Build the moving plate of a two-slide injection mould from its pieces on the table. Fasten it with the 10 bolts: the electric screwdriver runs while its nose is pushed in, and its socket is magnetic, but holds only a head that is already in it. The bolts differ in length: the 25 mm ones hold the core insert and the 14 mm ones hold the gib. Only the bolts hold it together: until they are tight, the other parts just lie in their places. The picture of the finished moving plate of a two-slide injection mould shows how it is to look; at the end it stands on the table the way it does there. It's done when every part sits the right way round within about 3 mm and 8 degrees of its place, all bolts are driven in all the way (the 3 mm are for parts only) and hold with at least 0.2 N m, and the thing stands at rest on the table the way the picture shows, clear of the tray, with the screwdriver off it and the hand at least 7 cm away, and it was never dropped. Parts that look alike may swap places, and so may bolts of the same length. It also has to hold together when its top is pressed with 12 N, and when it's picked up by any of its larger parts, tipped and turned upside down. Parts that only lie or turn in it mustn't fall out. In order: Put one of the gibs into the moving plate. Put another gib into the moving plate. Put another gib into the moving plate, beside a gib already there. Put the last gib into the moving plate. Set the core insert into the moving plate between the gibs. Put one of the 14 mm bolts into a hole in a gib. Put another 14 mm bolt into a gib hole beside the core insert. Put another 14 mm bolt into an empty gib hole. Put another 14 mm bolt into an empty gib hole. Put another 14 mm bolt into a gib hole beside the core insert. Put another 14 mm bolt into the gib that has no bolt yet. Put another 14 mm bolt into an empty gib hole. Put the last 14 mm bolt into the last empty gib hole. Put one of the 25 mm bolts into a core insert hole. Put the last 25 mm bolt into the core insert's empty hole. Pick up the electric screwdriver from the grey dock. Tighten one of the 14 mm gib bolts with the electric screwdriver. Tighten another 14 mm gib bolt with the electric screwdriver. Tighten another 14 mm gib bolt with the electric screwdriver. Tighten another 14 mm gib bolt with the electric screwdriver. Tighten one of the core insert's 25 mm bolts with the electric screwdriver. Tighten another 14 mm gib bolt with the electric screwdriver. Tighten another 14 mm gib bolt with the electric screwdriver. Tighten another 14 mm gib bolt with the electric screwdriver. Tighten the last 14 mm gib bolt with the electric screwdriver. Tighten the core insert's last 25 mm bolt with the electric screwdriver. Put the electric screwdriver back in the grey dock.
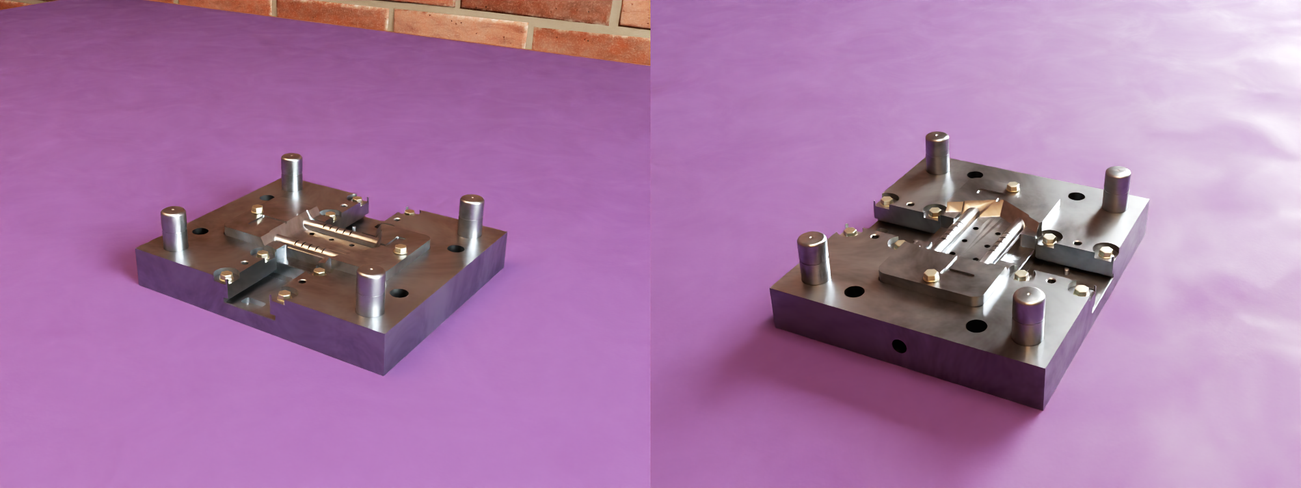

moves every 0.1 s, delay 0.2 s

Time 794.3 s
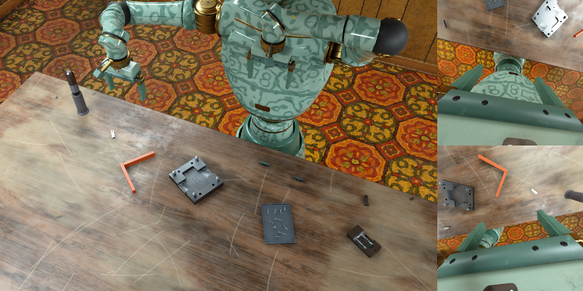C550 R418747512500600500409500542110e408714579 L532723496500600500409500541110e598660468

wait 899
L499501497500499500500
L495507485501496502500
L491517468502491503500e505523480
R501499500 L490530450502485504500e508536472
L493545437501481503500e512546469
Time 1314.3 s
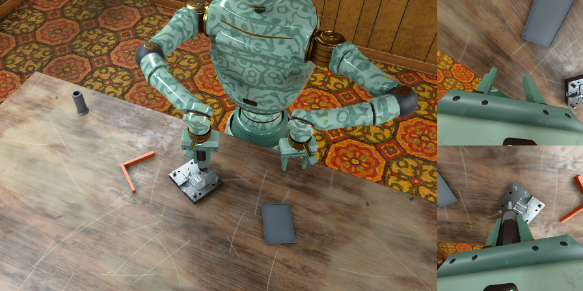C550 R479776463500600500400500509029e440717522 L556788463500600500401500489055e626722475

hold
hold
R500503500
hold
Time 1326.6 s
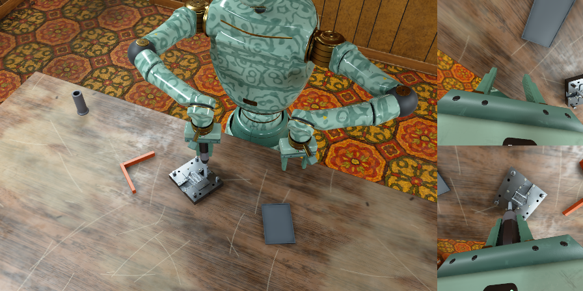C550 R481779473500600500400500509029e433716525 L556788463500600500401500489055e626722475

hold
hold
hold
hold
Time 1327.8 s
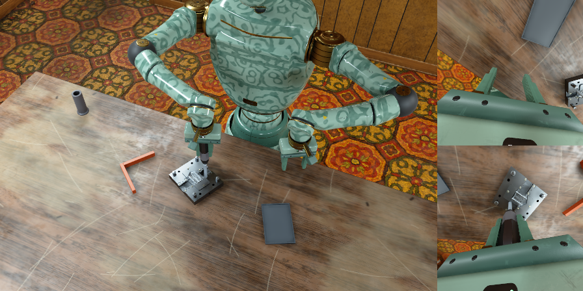C550 R481779473500600500400500509029e433716525 L556788463500600500401500489055e626722475

hold
hold
hold
hold
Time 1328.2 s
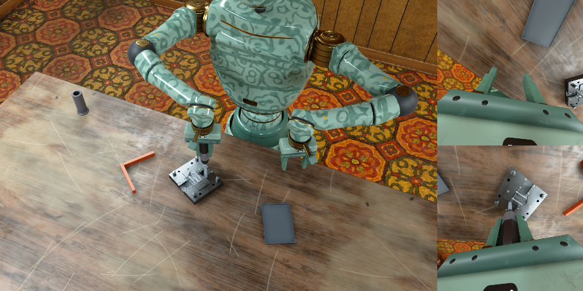C550 R481779473500600500400500509029e433717525 L556788463500600500401500489055e626722475

hold
hold
hold
R500504500
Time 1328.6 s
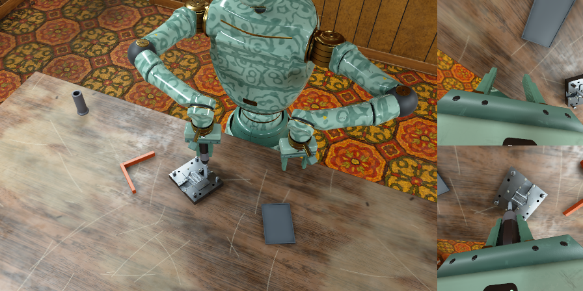C550 R481779473500600500400500509029e433717525 L556788463500600500401500489055e626722475

hold
hold
hold
hold
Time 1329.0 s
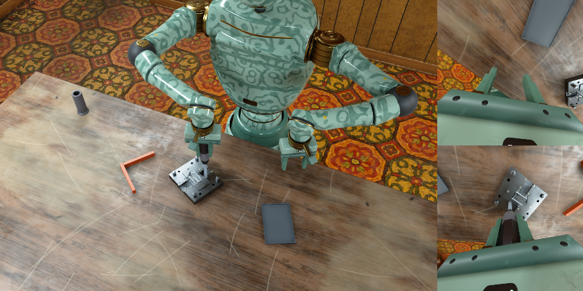C550 R481780473500600500400500509029e433717525 L556788463500600500401500489055e626722475

R500503501
hold
hold
hold
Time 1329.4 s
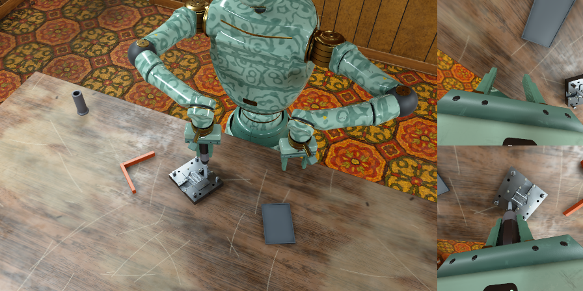C550 R481780473500600500400500509029e433717525 L556788463500600500401500489055e626722475

R500503501
hold
R500504501
hold
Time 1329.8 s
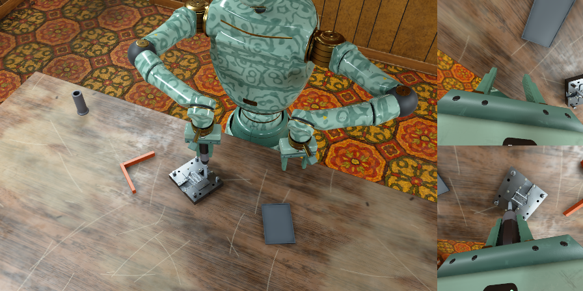C550 R481780473500600500400500509029e433717525 L556788463500600500401500489055e626722475

hold
hold
hold
R500503500
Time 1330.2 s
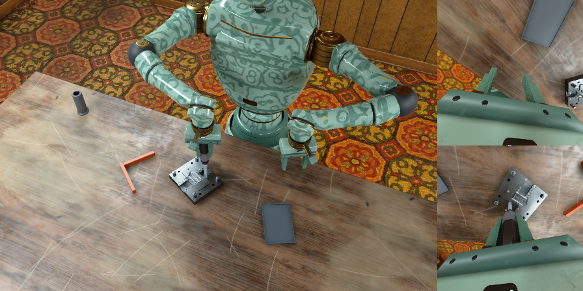C550 R481780473500600500400500509029e433717525 L556788463500600500401500489055e626722475

hold
hold
R500503501
R500502501
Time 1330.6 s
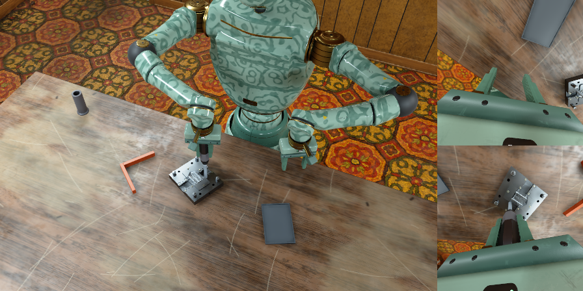C550 R481780473500600500400500509029e433717525 L556788463500600500401500489055e626722475

R500501501
R500497501
R500491501
R503487502
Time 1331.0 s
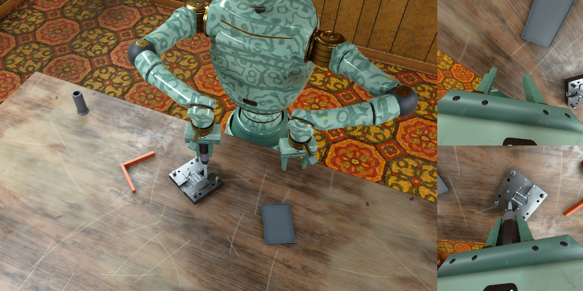C550 R481780473500600500400500509029e433717525 L556788463500600500401500489055e626722475

R508483505
R513487508
R512492508
R509497506
